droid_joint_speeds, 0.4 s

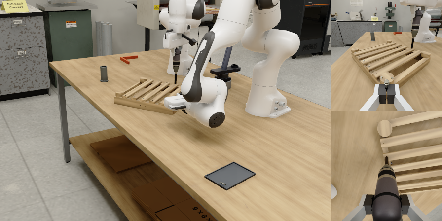R joints 38 -17 18 155 8 41 -66, 287 -40 219, -1 0 -100, 91 41 0, 35. L joints -24 33 7 133 67 92 15, 460 272 119, -9 -100 0, -100 9 0, 2. Camera 1286 1488 658, -49 -79 -38, -86 52 3

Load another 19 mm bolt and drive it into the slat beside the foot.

[0.02, -0.05, -0.03, -0.01, 0.00, 0.07, -0.10, 1.00, 0.00, 0.00, 0.00, 0.00, 0.00, 0.00, 0.00, 1.00]
